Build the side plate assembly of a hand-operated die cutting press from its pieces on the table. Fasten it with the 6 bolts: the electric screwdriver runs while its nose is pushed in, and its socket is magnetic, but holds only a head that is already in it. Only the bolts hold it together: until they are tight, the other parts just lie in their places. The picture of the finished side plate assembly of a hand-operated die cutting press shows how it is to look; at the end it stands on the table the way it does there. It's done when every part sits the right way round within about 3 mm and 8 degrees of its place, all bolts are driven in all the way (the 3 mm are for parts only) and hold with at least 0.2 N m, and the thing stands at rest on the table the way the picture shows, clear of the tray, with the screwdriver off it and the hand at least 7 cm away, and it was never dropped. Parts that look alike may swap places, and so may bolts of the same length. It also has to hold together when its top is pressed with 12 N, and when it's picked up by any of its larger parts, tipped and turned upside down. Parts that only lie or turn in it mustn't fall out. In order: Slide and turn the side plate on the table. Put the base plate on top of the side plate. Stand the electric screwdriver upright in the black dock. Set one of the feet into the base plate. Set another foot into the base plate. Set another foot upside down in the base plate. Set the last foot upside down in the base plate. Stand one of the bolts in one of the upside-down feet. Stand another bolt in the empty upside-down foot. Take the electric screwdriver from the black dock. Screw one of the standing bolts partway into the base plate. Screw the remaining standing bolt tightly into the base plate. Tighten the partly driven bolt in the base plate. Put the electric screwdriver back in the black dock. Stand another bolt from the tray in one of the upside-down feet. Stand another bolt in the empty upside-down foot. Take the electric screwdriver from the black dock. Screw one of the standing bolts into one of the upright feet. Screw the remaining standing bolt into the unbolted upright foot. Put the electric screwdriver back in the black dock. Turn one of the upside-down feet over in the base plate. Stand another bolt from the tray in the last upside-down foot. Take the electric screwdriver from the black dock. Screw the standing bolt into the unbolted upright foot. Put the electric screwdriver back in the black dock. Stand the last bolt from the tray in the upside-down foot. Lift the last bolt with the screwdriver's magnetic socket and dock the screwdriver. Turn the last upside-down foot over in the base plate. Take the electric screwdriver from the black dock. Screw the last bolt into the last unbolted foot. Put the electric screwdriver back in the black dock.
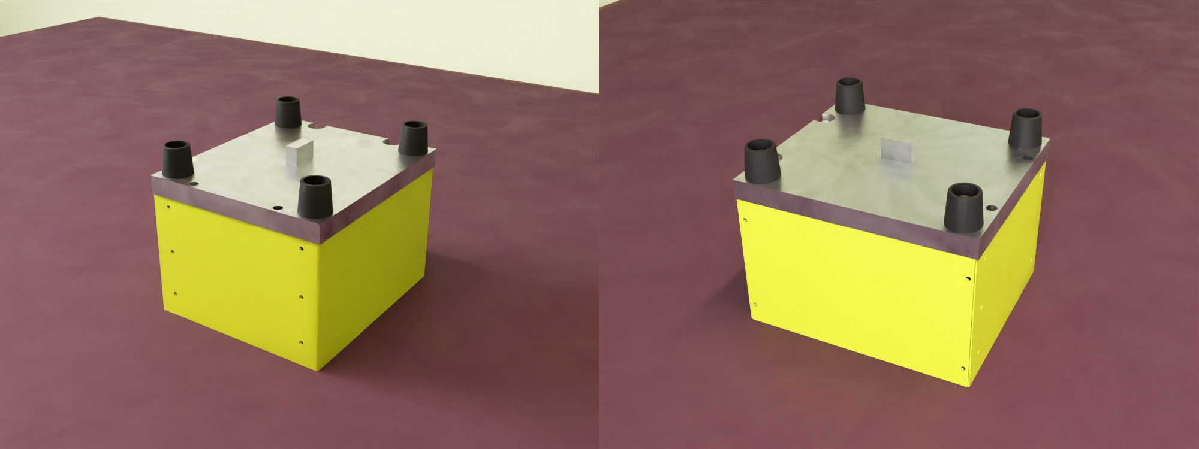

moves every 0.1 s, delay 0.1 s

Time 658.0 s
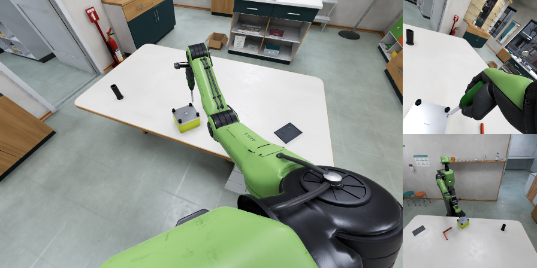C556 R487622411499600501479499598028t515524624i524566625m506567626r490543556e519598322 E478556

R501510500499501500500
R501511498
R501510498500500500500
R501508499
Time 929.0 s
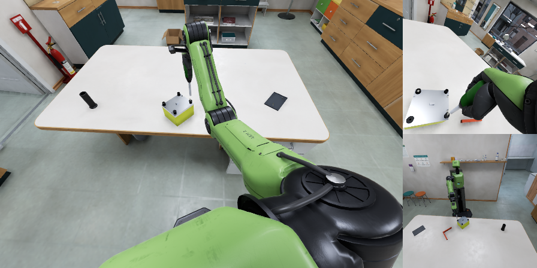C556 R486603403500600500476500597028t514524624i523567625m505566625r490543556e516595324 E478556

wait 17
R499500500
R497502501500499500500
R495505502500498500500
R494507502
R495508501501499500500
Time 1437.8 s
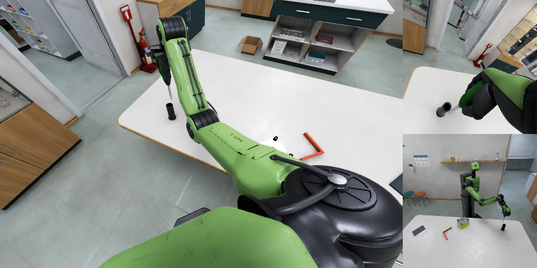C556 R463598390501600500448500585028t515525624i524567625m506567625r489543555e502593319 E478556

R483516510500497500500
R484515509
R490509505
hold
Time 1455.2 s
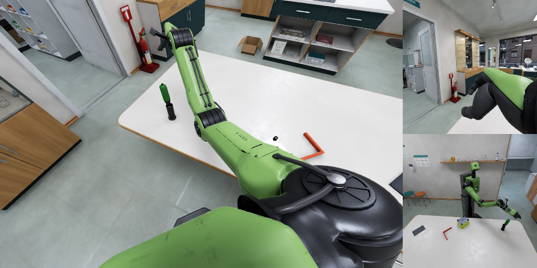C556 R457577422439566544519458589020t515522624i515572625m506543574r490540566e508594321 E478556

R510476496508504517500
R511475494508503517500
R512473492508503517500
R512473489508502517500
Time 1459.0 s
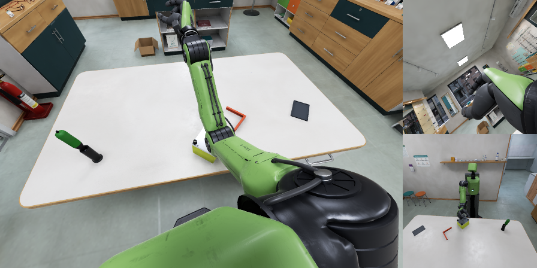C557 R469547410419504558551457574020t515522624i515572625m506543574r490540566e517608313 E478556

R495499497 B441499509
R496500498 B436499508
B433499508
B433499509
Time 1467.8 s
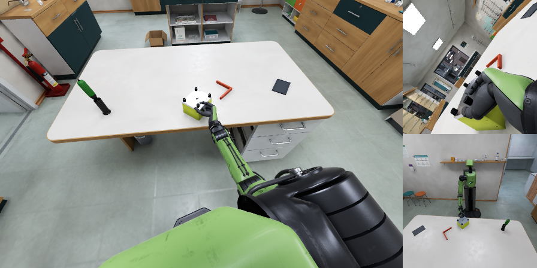C556 R497646394417500555555501583019t515523624i515571625m506543574r490540566e545634279 E478556

Rt500505500i500496500
Rt500504500i500496500
Rt500504500i500496500
Rt500504500i500495500
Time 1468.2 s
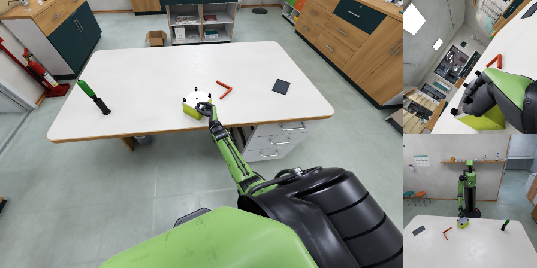C556 R497646394417500555555501583010t515530624i515566625m506543574r490540566e545634279 E478556

Rt500504500
Rt500505500i501495500
Rt500503499i500497499
Rt500507498i501493498m500500497r500500498
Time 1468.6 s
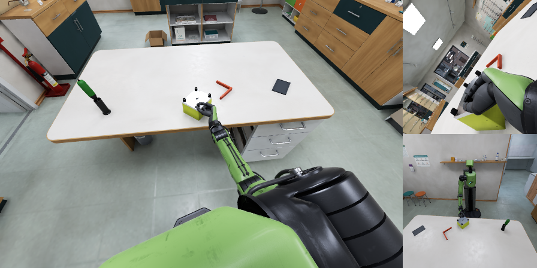C556 R497646394417500555555501583005t515533625i515563626m506543574r490540566e545634279 E478556

Rt501508497i501491497r500500497
Rt501509497i502491497m500500497r500500497
Rm500500497r500500497
Rm500500497r500500497
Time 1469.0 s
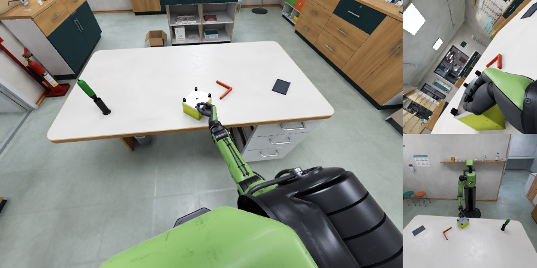C556 R497646394417500555555501583004t515534624i516561625m506544572r490540563e545634279 E478556

Ri501492498m500500497r500500497
Rm500500497r500500497
Rm500500497r500501497
R500499500m500500497
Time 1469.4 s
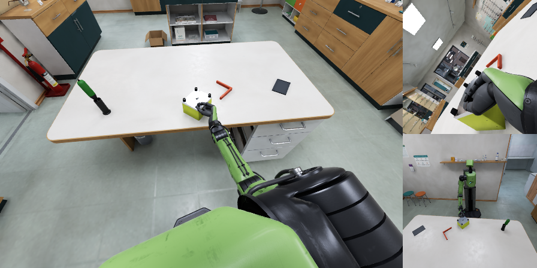C556 R497646394417500555555501583004t515534624i516562625m507544568r490540560e545634279 E478556

R500497500m500500497r500501498
R500494499500500499500r500501498
R500490499501500497500m500501498
R500488499502500494500r500501499
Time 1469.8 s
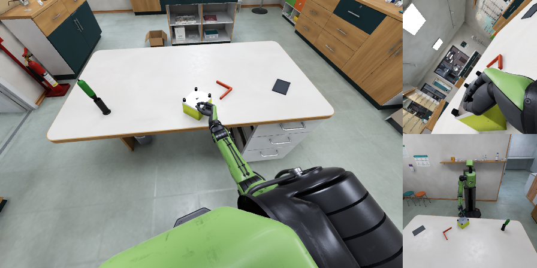C556 R497645394417501555555501583004t515534624i516562625m507544564r490542557e545634278 E478556

R500489499504500490500r500501500
R500491499505500486500
R500493499506500484500
R500494499507500483500t502508498
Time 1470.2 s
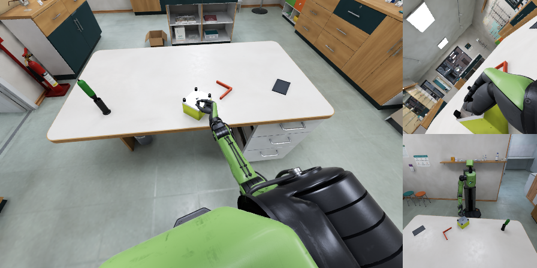C556 R497641394417510555554489583004t515534624i516562625m507545563r490543556e547634278 E478556

R499496500506500483500
R499496500506500483500
R499496500506500483500
R499496499507500483500
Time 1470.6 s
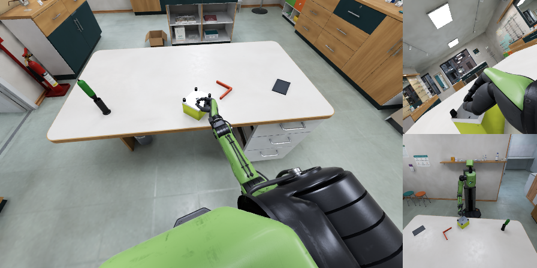C556 R497639394422525557549468581004t516534624i516561625m507545563r490543556e548634278 E478556

R499497499506500483500
R499497499506500483500t500509498
R498496499506500484500
R498496499506500484500
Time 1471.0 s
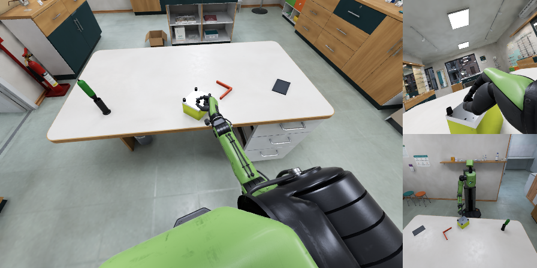C556 R497638393430539560538449577004t516534624i516561625m507545563r490543556e548634278 E478556

R498497499507500483500
R498498499507500483500i501491497
R498498499506500483500
R498498499506500483500
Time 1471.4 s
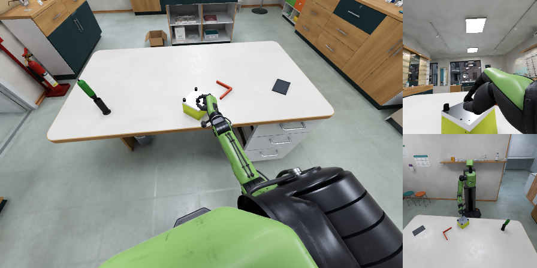C556 R497637393441549564523434572004t516534625i516562625m507545563r490543556e548634277 E478556

R498498499506500483500t501509497
R498499498506500483500
R498499498507499483500
R498499498506499484500
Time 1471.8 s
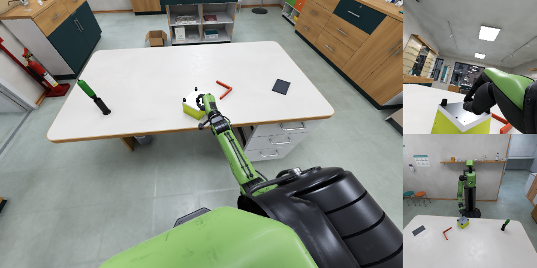C556 R497637393454557568505425566004t516534624i516561625m507545563r490543556e547634277 E478556

R498499498506500484500
R498500498506500483500
R498500498507499483500
R498500498507499483500
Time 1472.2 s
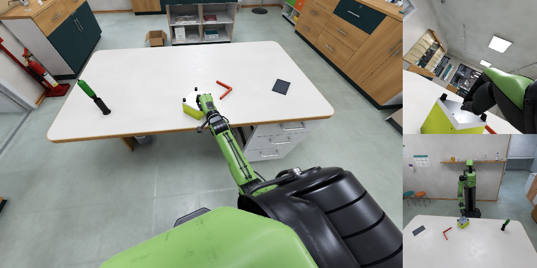C556 R497637393469560574485420558004t516534624i516561625m507545563r490543556e546634276 E478556

R498500497506500483500
R498500498506500483500
R498500498506500483500
R498500498506499484500
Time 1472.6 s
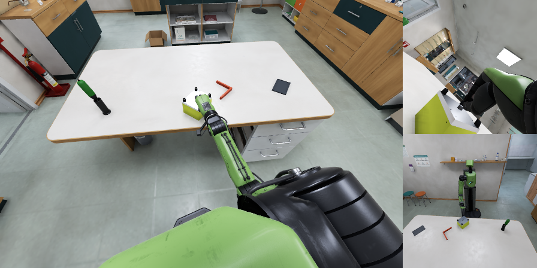C556 R496637392483559579464421550004t516534624i516561625m507545563r490543556e544635275 E478556

R498500498507499484500
R498501498507499483500
R498502499506500483500
R498502499506500483500
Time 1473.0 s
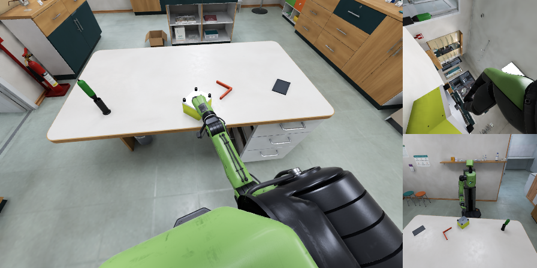C556 R496637392497553585445428543004t516534624i516561625m507545563r490543556e542635274 E478556

R499502499507500483500
R499503499507500483500
R499503499506500484500
R499503499506500484500
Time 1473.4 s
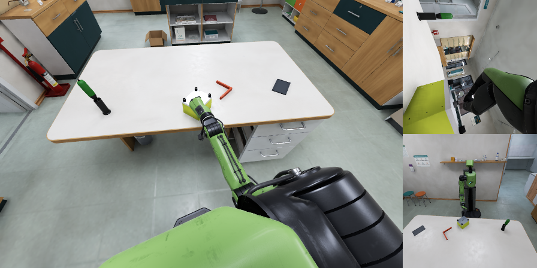C556 R496637391509544590428441536004t516534624i516561625m507545563r490543556e540636273 E478556

R499504498507500483500
R498505498507500483500
R498504499507500483500
R499504499507500483500
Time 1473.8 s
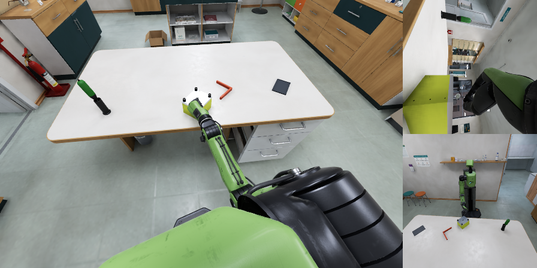C556 R496639391518531593415457531004t516534624i516561625m507545563r490543556e538636272 E478556

R499504499506500484500
R499504499506500484500
R499504500507500483500
R499505500507500483500
